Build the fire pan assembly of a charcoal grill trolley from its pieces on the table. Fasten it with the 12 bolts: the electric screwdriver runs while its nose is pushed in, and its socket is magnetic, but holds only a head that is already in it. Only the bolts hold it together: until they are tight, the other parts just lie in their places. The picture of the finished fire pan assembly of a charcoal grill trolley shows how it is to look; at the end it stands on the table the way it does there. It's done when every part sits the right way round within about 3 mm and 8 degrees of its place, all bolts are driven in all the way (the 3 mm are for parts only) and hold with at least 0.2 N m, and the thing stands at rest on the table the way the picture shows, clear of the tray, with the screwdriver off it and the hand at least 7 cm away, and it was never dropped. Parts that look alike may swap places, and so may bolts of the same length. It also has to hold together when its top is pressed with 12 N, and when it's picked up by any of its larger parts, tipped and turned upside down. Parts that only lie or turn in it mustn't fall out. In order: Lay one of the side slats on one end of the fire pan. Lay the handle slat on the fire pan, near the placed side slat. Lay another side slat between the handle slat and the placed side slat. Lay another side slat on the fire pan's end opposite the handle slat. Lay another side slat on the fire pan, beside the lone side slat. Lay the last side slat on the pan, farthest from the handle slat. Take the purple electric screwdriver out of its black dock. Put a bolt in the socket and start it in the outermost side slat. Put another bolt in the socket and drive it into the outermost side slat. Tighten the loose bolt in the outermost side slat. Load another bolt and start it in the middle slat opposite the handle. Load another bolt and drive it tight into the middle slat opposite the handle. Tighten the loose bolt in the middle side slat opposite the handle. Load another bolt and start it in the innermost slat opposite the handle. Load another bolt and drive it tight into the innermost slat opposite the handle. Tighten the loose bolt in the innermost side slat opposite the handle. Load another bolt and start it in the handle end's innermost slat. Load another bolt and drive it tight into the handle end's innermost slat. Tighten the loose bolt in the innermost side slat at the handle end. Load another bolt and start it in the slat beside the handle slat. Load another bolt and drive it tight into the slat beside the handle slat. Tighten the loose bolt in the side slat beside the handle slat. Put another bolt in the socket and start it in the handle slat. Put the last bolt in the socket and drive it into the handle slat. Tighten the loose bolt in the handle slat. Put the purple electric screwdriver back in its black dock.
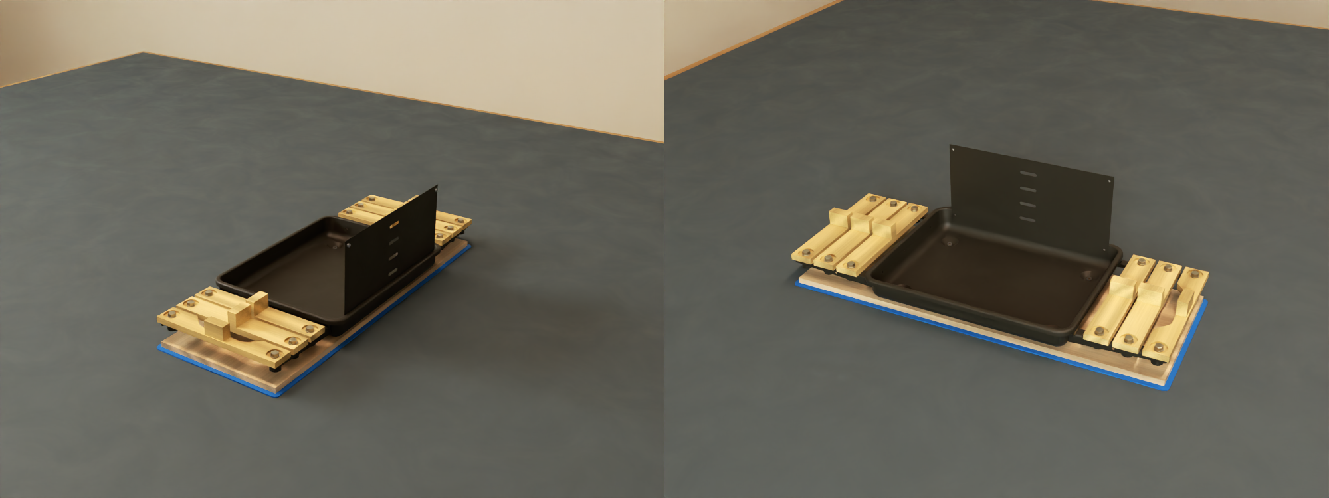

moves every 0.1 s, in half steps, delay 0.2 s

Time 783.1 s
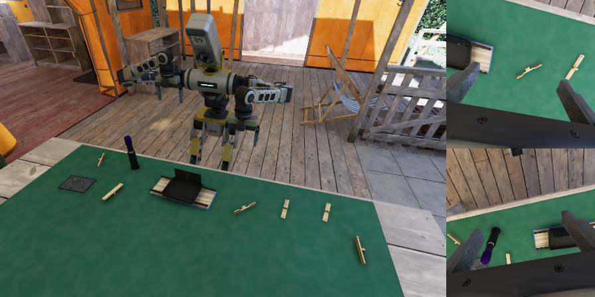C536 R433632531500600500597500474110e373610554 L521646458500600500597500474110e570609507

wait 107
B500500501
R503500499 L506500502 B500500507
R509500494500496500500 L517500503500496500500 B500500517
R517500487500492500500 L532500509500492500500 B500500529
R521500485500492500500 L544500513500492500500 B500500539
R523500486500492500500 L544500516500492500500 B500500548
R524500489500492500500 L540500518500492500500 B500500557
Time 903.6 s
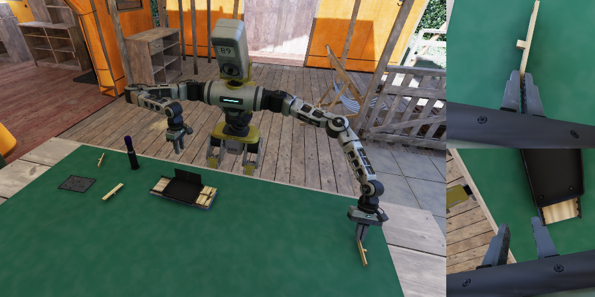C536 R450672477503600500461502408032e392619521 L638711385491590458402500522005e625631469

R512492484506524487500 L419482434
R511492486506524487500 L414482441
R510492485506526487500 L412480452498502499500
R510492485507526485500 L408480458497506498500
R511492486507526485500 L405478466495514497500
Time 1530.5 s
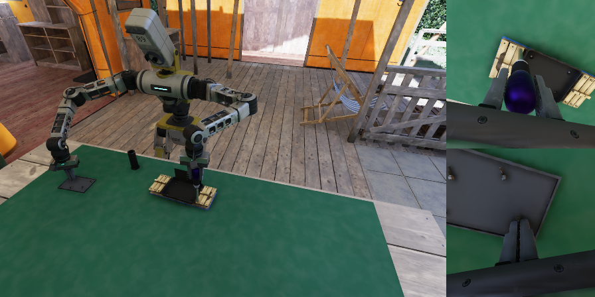C536 R308717472500600500404500472002e306631537 L474674431500600500401500515035e527611480

hold
hold
hold
hold
hold
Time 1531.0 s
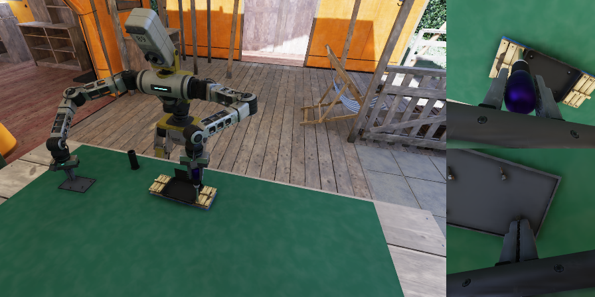C536 R307717472500600500404500472002e306631537 L474674431500600500401500515035e527611480

hold
hold
hold
hold
hold
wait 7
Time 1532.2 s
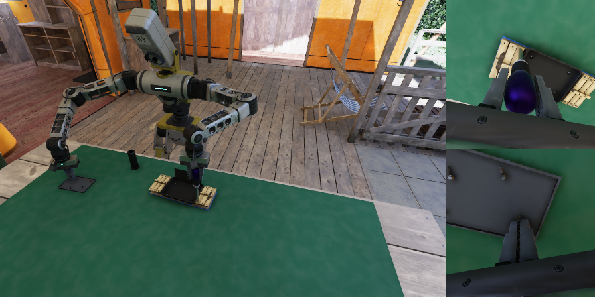C536 R307717472500600500404500472002e306631537 L474674431500600500401500515035e527611480

hold
hold
hold
hold
hold
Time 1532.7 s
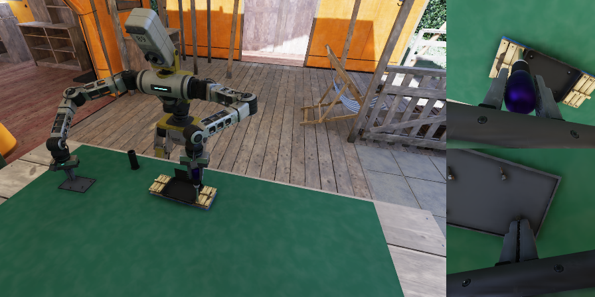C536 R307717472500600500404500472002e306631537 L474674431500600500401500515035e527611480

hold
hold
hold
hold
hold
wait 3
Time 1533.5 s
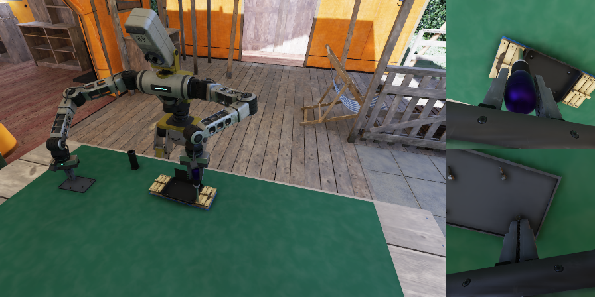C536 R307717472500600500404500472002e306631537 L474674431500600500401500515035e527611480

hold
hold
hold
hold
hold
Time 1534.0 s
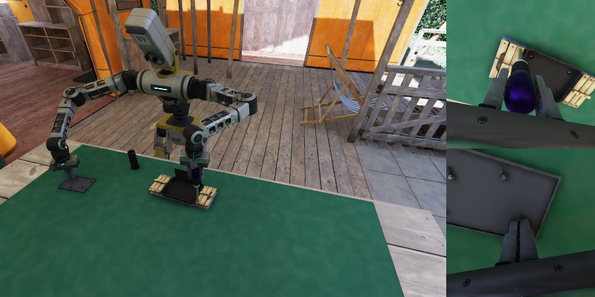C536 R307717472500600500404500472002e306631537 L474674431500600500401500515035e527611480

hold
hold
hold
hold
hold
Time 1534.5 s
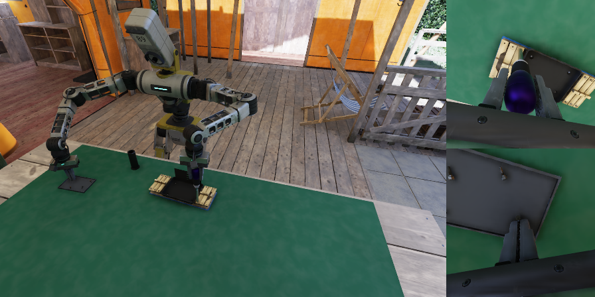C536 R307717472500600500404500472002e306631537 L474674431500600500401500515035e527611480

hold
hold
hold
R500496500
R500482500501498498500 L504502498
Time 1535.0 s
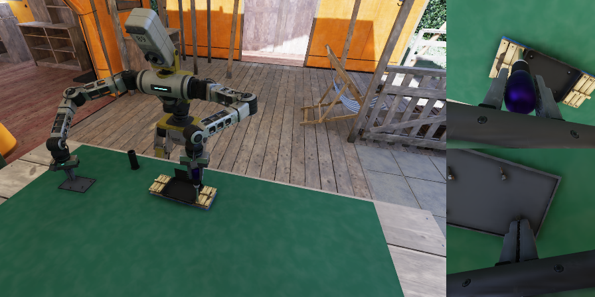C536 R307717472500600500404500472002e306631537 L474674431500600500401500515035e527611480

R506468499499494494500 L505502496
R522456495494482484500 L505504496
R541454491489468472500
R568462486484458462500 L502506501
R586474484479454458500 L498508503
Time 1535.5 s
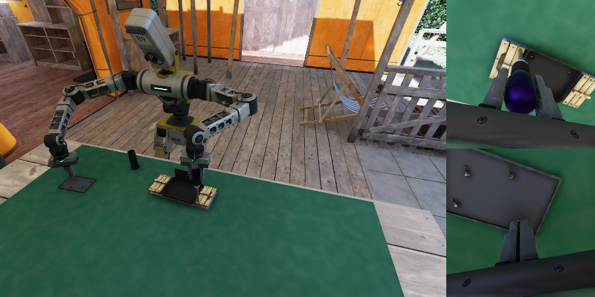C536 R310710471506600498406505465002e305629540 L475674430499600500401499515035e527611480

R598482479475452458500e503514502 L498514503
R602488477470454457500 L499518502
R605492476466456460500 L499514502
R608494479464460463500
R609490477464466468500
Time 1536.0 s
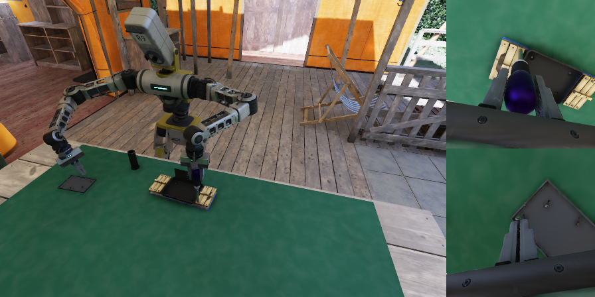C536 R333703466545589488435523427002e305632541 L474675431500600499401500515035e527611480

R608490476464470470500 L500510500
R605492476467476474500
R602494477473482478500
R598492477481488485500
R589490478489494491500e525512468
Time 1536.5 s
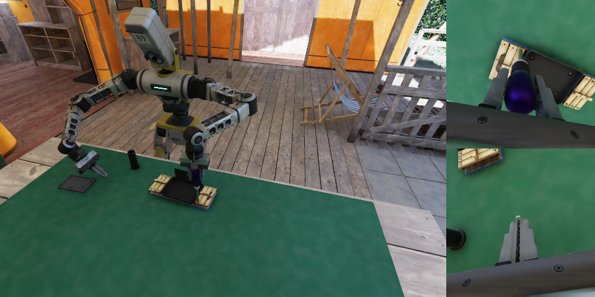C536 R362701460573566480467508406002e309643538 L474675431500600500401500515035e527611479

R566492485495498497500 L499510502
R540494492
R517498496500500500500
R504500498 L500510500
hold
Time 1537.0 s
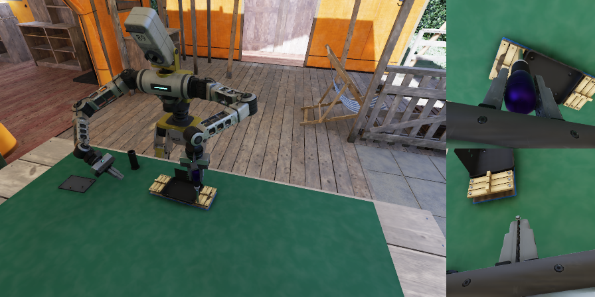C536 R383698455579558479473500404002e315647532 L474676431500600499401500515035e527611479

hold
hold
L499510502
hold
hold
